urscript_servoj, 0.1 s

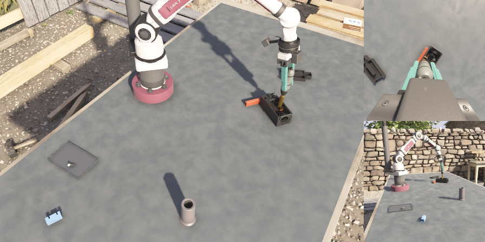R joints 22 40 82 -25 55 24, 469 -219 139, 13 -19 -97, -81 -59 0, 30. Camera -66 -1007 880, 13 67 -73, 98 -18 0
servoj([0.3761, 0.7026, 1.4311, -0.4318, 0.9591, 0.4263])
rq_move(158)

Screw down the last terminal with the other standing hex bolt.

servoj([0.3753, 0.7032, 1.4218, -0.4349, 0.9707, 0.4229])
rq_move(254)
